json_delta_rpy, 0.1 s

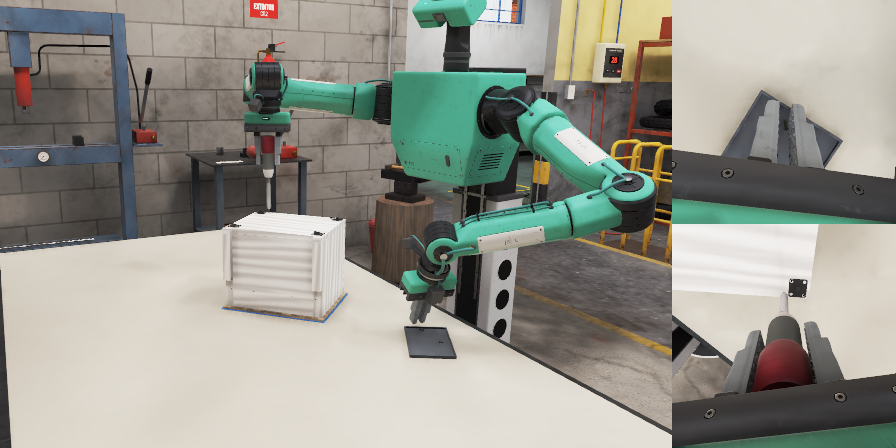R 570 -148 341, 0 1 -100, 77 -64 -1, 36. L 447 293 34, -10 -36 -93, -96 27 -1, 10. Base. Camera 1371 1210 559, -58 -78 -24, -80 60 2

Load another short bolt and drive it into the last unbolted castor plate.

{"right": {"position": {"x": -0.1, "y": 0.3, "z": -1.3}, "grip": 0.24}}
